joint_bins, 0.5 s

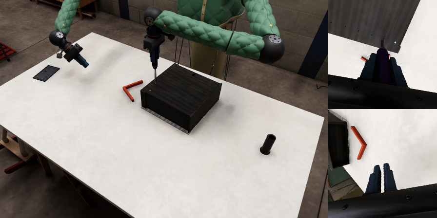R joints 74 65 -95 88 -49 68 -19, 742 -419 885, -16 68 -72, 38 -63 -68, 8. L joints 79 34 -78 114 83 -98 -12, 675 33 1058, 0 0 -100, 100 -1 0, 27. Torso joints 734. Base. Camera 1524 628 1758, -59 -38 -71, -54 84 0

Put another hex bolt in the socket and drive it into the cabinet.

146 128 107 107 111 133 221 20 130 128 126 128 129 130 128 41 129 128 128 128
